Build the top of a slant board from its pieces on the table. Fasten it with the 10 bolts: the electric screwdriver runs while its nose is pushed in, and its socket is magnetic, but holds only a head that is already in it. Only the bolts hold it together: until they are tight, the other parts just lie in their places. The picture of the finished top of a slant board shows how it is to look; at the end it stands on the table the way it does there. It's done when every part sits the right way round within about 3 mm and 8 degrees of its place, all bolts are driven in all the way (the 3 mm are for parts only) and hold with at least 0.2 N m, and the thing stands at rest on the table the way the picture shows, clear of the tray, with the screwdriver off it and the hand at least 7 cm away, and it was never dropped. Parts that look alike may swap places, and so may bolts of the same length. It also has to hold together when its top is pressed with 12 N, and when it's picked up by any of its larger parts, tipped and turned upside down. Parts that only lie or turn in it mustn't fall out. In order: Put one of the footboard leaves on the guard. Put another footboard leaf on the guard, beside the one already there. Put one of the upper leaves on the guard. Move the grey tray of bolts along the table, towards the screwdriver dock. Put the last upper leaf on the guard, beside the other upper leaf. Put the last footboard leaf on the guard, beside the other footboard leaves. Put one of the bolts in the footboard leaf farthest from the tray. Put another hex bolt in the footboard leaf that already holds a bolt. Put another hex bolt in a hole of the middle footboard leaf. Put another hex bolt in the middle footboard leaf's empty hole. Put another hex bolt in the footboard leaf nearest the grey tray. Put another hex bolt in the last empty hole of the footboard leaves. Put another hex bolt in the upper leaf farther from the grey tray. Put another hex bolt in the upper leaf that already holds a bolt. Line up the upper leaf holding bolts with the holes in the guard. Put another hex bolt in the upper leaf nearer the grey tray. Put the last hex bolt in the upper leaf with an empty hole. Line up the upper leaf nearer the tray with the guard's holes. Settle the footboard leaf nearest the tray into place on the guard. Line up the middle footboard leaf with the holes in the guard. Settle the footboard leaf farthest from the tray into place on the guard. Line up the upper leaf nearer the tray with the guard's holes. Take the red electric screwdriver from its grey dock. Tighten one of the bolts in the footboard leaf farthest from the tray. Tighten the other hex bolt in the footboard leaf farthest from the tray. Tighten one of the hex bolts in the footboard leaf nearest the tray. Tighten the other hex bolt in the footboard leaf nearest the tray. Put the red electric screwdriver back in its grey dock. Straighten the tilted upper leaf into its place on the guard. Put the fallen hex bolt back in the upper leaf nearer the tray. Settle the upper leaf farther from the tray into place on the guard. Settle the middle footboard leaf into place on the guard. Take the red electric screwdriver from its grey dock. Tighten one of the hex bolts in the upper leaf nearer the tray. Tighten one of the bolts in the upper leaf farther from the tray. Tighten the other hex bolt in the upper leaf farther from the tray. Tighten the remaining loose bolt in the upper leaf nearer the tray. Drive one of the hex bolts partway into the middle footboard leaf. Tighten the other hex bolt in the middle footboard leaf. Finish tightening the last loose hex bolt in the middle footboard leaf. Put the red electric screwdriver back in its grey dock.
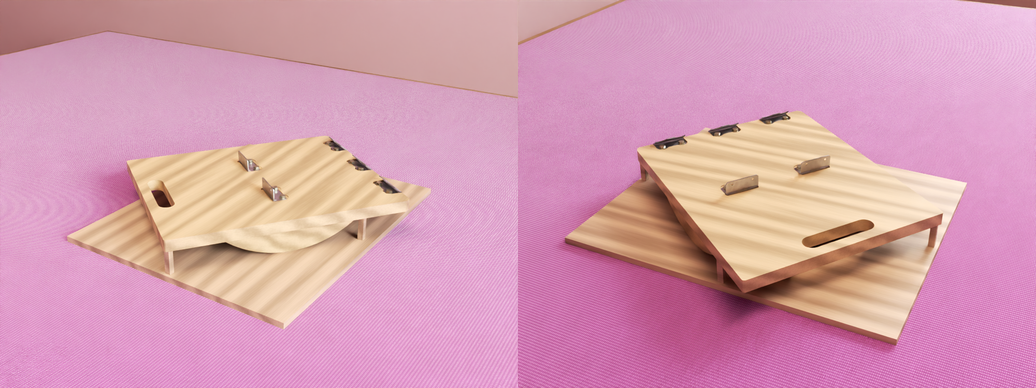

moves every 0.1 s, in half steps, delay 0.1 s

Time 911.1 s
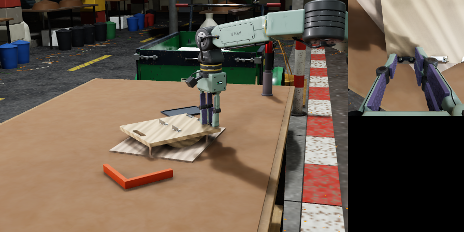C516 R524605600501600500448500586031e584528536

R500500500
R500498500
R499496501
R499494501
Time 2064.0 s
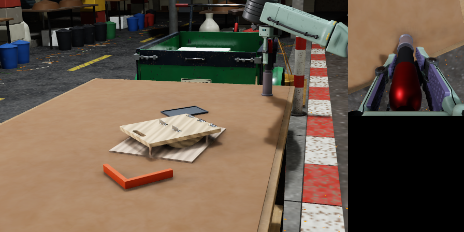C516 R593583736499600500569501573038e567526650

hold
hold
R500494500
R500476500
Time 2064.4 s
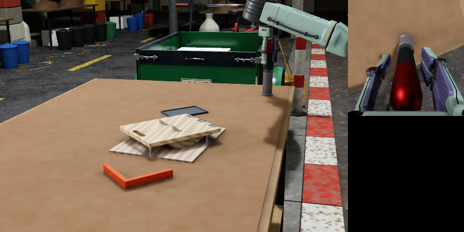C516 R592583736499600500569501573055e567526650

R500452500
R499426501
R500410500
R504404496
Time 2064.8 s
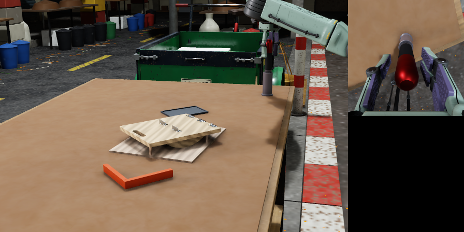C516 R592573736499600500569501573055e568522650

R509414489
R510438479
R509468475
R504486482
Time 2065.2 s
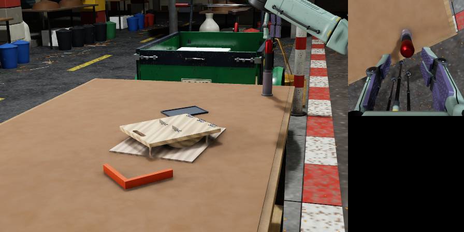C516 R594556734499600500569500573055e571514648

hold
hold
hold
hold
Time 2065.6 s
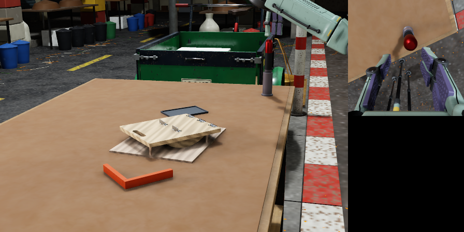C516 R594554732499600500569501573055e571513647

hold
hold
hold
hold
